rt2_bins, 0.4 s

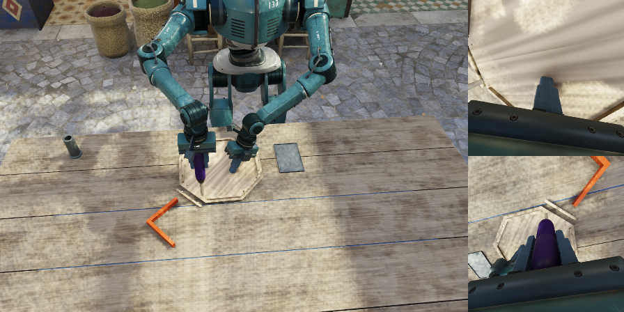R 603 -232 189, 1 0 -100, -1 -100 0, 34. L 498 -115 23, 17 -35 -92, -31 87 -38, 0. Base. Camera 1358 -194 1064, -66 6 -75, 9 100 0

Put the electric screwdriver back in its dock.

0 128 128 124 128 128 128 255 128 128 128 128 128 128 255 128 128 128
